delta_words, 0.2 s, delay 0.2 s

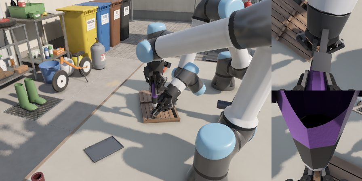R 91 626 959, -66 64 -39, -51 0 86, 10. L 81 497 953, 0 100 0, 65 0 -76, 27. Camera 1454, -1 47 88, 100 2 0

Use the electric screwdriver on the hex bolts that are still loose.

R right 0 tipaway 0 close 10 L down 1 tipaway 0 close 10
